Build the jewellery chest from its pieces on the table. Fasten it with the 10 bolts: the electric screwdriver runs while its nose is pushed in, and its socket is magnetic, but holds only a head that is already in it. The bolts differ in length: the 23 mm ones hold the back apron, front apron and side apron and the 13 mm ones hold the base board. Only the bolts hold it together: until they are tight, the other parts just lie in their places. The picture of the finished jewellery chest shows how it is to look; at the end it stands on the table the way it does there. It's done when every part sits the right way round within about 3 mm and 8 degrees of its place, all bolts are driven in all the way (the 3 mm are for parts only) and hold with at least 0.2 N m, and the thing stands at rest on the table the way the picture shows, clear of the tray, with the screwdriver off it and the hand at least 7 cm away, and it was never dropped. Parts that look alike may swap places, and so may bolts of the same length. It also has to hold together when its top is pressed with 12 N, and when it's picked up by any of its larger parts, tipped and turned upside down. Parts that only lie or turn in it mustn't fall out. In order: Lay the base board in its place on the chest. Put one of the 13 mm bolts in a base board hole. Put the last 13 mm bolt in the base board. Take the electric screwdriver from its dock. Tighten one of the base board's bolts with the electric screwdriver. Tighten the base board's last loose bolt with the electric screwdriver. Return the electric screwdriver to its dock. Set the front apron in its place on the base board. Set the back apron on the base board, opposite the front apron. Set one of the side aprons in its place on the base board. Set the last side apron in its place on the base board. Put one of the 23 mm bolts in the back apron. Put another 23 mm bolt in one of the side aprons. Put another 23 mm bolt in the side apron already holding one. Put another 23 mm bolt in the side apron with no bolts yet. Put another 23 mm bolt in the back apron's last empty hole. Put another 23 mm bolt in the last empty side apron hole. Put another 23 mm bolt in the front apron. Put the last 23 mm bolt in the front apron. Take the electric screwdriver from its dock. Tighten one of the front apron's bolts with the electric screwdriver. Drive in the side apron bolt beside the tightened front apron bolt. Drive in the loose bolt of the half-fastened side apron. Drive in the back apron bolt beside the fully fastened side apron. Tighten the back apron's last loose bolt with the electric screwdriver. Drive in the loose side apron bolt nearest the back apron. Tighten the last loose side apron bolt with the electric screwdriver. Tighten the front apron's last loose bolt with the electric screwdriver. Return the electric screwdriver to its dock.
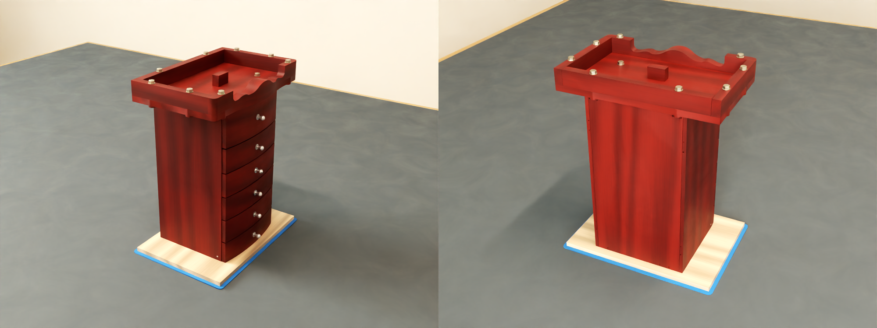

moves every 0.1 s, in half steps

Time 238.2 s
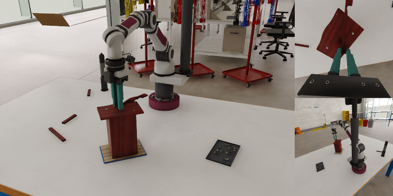C524 R471608473499600501573501431016

hold
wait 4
R500498500
hold
hold
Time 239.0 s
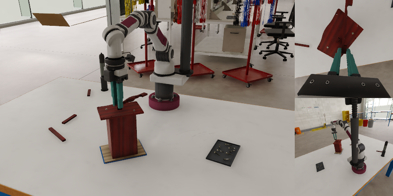C524 R471607473499600501573501431016

R500498500500500498500
R498492500498500496500
R496482500495500491500
R491476495486498478500
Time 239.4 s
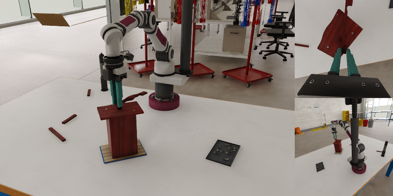C524 R470605473502600499573498432016

R485476492476496463500
R475482487465496450500
R472488485458498443500
R470494485452498440500
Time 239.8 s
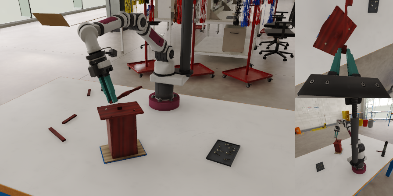C524 R466601471534592479568461438015

R469496487450500440500
R469498487450502442500
R467500488450502444500
R467506490447506448500
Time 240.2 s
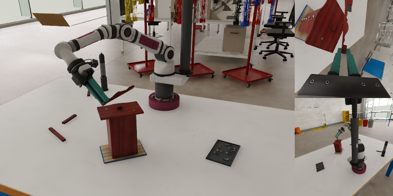C524 R459600468565560453544420458016

R469510492449508450500
R471512493455510457500
R472514495460508461500
R476518495465508468500
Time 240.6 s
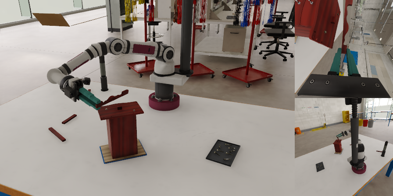C524 R453602467575519436514402486016

R482522498475508475500
R490528499484506484500
R496532500
R498528500498500498500
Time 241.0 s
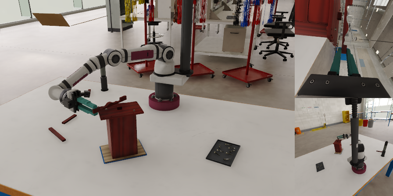C524 R451608467573501432501400499016

R498520500
hold
hold
hold
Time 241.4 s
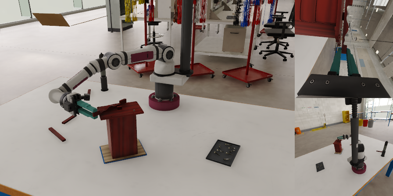C524 R450610467574501432501400499016

hold
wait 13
R500504500
R500506500
R500508500
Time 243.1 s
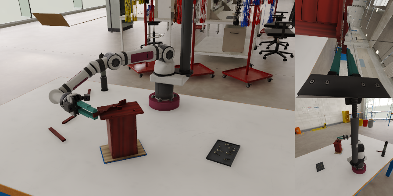C524 R450611467574501432501400499016

R500508500500500500514
R500506500500502500511
hold
R500500500500500500500
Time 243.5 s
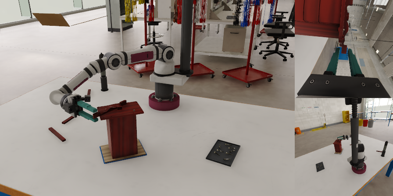C524 R450612467573501432500400499027

hold
hold
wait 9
R498500502
R498500504
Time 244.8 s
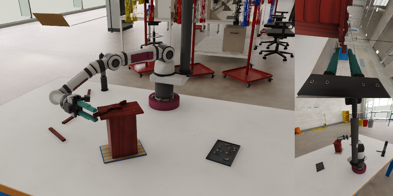C524 R450612467573501432500400499027

R493500507
R489500511
R487496513
R487490513
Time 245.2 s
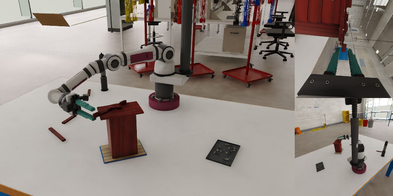C524 R448612469573501432500400499027

R491480509504500504500
R495468506509498511500
R500464502521498525500
R502468502532496540503
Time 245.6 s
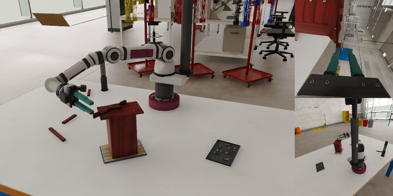C524 R447606470573517433512401489027

R504474504541496549500
R505478507546496553500
R511484509550498556495
R517490514550500556500
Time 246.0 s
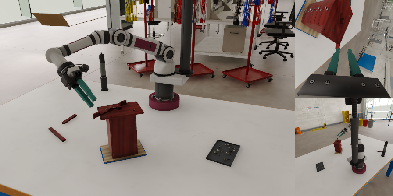C524 R449602472559562448547421460025

R522498519550502554500
R528504521551502552500
R532512522549502550500
R532516522547502548500
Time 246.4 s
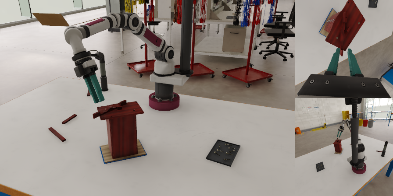C524 R455603476529592473568460438025

R532518522543502543503
R530518521538502538500
R526520517531500532500
R521524512522500523496
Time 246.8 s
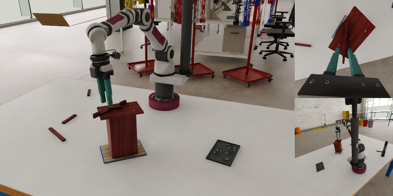C524 R460607479504600496573494432028

R513528508513500513500
R508530505507500507500
R502526502504500502505
R500518500
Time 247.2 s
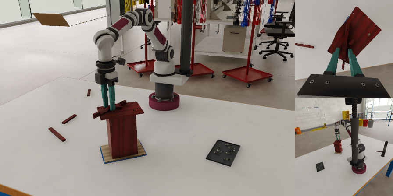C524 R461612480499600501573501432028

R500510500
hold
hold
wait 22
R500500500500500500477
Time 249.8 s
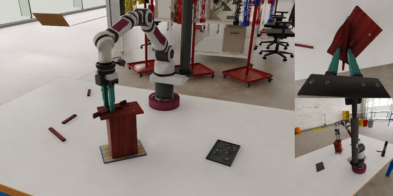C524 R461613480499600501573501432023

hold
hold
hold
R500498500
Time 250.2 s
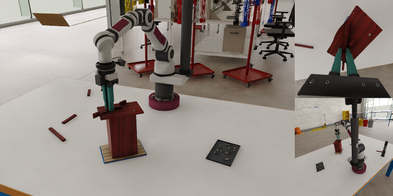C524 R461613480499600501573501432012

R502486502500502500500
R504474504500506500500
R506462515500520500500
R511458529500534498500
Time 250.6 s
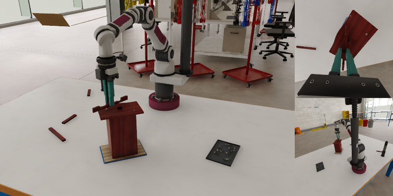C524 R462607482499600500566501425012

R517472542500546498500
R521492549500552498500
R519508544502548500500
R516516536502540500500
